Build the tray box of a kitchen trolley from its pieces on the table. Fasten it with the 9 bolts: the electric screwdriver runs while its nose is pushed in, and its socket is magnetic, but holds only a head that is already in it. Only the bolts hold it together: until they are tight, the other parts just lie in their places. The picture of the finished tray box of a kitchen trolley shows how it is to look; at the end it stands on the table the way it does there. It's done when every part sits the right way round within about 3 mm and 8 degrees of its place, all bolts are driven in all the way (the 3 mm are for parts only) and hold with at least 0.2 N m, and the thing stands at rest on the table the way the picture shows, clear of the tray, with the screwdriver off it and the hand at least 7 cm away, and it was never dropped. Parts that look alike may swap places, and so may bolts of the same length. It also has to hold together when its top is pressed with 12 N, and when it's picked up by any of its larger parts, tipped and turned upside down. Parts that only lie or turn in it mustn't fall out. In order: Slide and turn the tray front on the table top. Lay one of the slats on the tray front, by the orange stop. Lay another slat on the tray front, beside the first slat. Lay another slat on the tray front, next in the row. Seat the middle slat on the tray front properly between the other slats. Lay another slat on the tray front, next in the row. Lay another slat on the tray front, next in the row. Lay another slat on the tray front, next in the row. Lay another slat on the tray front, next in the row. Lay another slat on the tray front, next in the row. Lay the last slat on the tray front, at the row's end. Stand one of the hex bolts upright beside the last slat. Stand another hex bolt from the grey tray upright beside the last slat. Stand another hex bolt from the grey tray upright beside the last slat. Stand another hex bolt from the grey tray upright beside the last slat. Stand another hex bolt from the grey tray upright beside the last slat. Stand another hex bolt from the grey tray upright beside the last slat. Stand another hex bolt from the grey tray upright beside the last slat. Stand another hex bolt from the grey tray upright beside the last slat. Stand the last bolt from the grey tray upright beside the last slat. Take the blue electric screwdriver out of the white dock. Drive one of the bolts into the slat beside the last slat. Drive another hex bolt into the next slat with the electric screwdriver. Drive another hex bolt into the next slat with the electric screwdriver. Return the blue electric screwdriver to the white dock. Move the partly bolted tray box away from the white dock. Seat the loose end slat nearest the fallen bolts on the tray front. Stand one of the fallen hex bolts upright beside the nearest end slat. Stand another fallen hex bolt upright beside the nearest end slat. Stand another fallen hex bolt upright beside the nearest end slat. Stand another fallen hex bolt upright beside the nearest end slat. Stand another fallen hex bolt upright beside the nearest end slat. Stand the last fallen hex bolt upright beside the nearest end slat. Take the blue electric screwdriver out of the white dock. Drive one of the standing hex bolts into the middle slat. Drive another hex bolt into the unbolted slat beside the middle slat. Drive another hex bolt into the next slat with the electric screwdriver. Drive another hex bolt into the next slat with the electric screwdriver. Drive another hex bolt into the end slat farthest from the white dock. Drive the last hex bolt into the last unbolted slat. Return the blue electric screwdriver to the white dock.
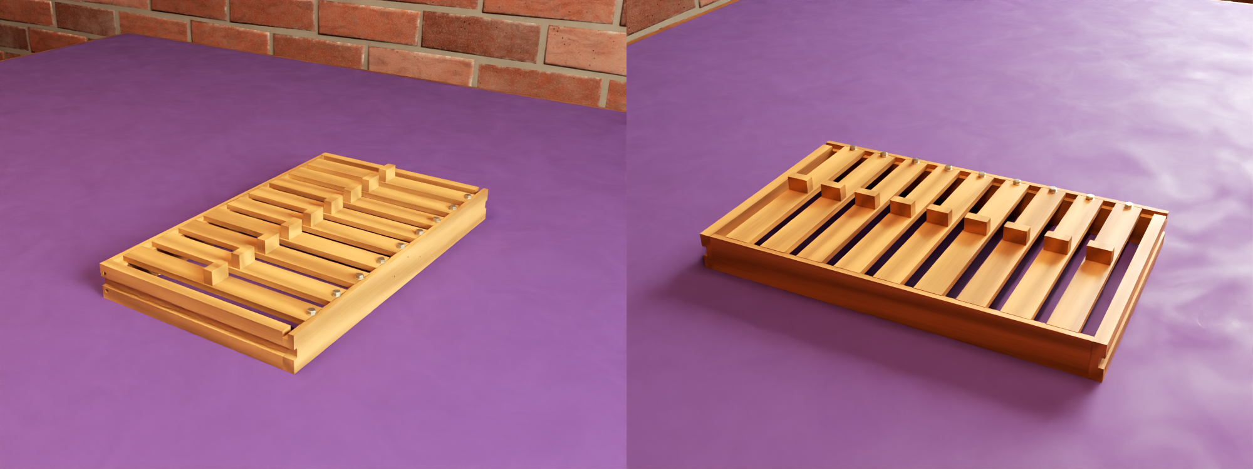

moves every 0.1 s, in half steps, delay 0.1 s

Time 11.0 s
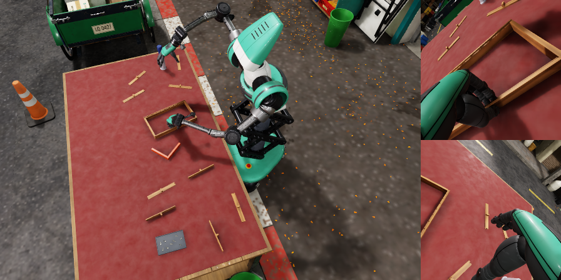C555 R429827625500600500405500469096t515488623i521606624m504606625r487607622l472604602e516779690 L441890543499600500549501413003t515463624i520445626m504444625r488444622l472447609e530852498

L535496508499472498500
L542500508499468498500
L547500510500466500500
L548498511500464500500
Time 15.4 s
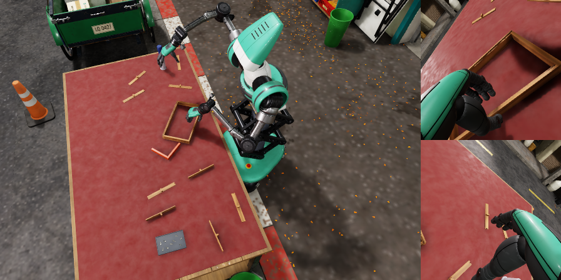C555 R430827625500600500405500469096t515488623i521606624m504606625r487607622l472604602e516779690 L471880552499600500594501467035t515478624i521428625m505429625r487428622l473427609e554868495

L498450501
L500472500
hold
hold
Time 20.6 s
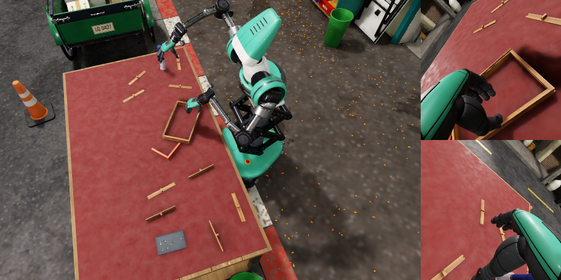C555 R428827636500600500405500469096t515488623i521606624m504606625r487607622l472604602e515779699 L470871563499600500594501467035t515478624i521428625m505429625r487428622l473427609e548866505

B492456501
B491452500
B490450500
B490448501
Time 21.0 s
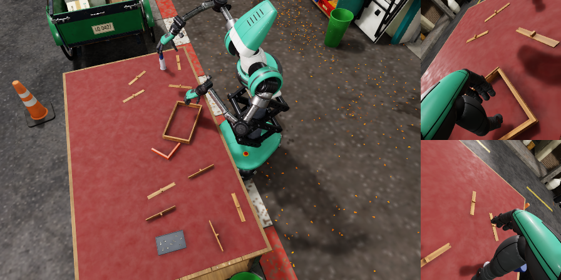C555 R425827656500600500405500469096t515488623i521606624m504606625r487607622l472604602e513779718 L467871583500600500594500467035t515478624i521428625m505429625r487428622l473427609e545866524

B490448501
B490448500
B491450500
R502498499 B491453500
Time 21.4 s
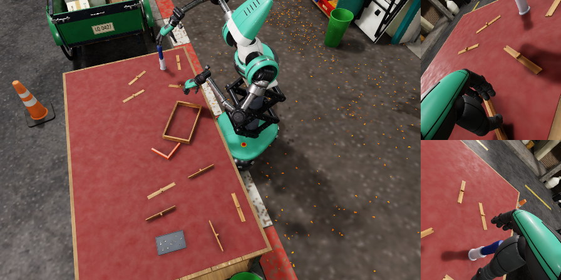C555 R422827679500600500405500469096t515488623i521606624m504606625r487607622l472604602e510779741 L464871606500600500594500467035t515478624i521428625m505429625r487428622l473427609e542866547

B492457500
B493461501
B494467501
B494473500
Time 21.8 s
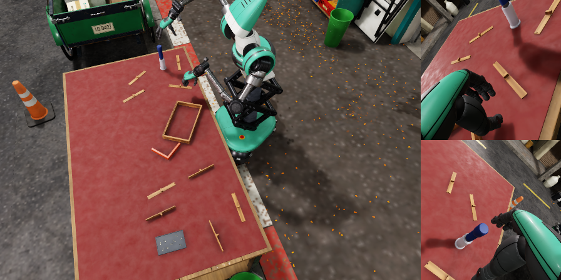C555 R420827697500600500405500468096t515488623i521606624m504606625r487607622l472604602e507779760 L462871624500600500595500467035t515478624i521428625m505429625r487428622l473427609e540866566

B496479500
B497486500
hold
hold
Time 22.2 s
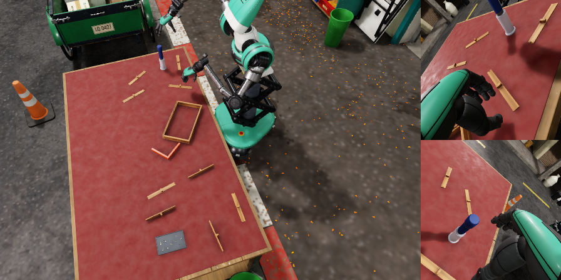C555 R419827705500600500405500468096t515488623i521606624m504606625r487607622l472604602e506779769 L461871632500600500595500467035t515478624i521428625m505429625r487428622l473427609e539866575

hold
hold
hold
hold
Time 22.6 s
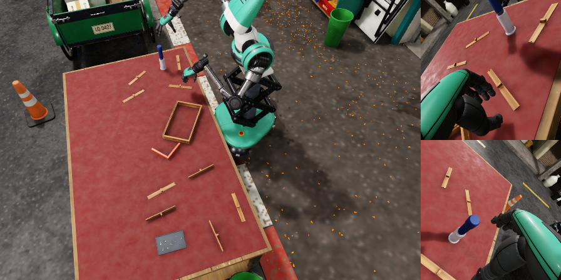C555 R419827704500600500405500468096t515488623i521606624m504606625r487607622l472604602e506779769 L461871631500600500595500467035t515478624i521428625m505429625r487428622l473427609e539866576

hold
hold
hold
hold
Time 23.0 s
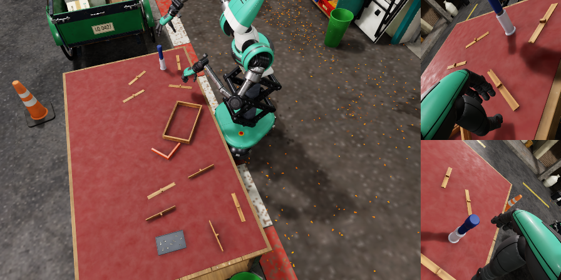C555 R419827704500600500405500468096t515488623i521606624m504606625r487607622l472604602e506779769 L461871631500600500595500467035t515478624i521428625m505429625r487428622l473427609e539866576

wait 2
Lt500504501i500494501m500505497r500501499
Lt500515502i498483502m500517486r501515492l501507499
Lt500526501i496476501m501527466r502529473l505524488
Lt500528498i495476498m501519462r503528454l506532470
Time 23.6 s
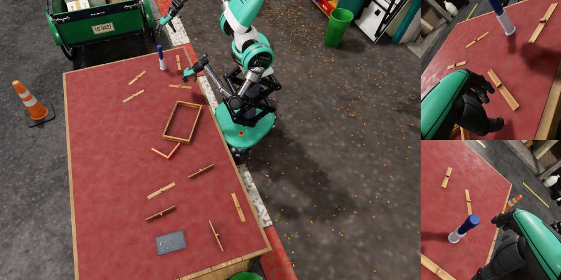C555 R419827704500600500405500468096t515488623i521606624m504606625r487607622l472604602e506779769 L461871631500600500595500467044t515488626i520416627m504442615r488439616l473432608e539866576

Li496484496m501508468r502515459l504524457
Lm501502486r501502475l501510467
Lt500503499m501501494l500501485
Lm500500497r500499496l501500497
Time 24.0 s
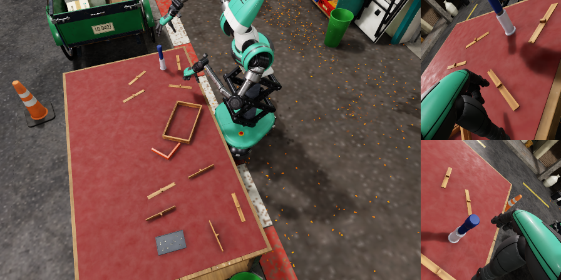C555 R419827704500600500405500468096t515488623i521606624m504606625r487607622l472604602e506779769 L461871631499600500595500467069t515511623i515398625m506457577r490461568l478462564e539866576

Lt500497501i500501500l501499497
L487500505501496502500t500490501i500506500
L465502511501492502500t500485501i500510500
L442502520502486503500t500488500i500509499l500500499
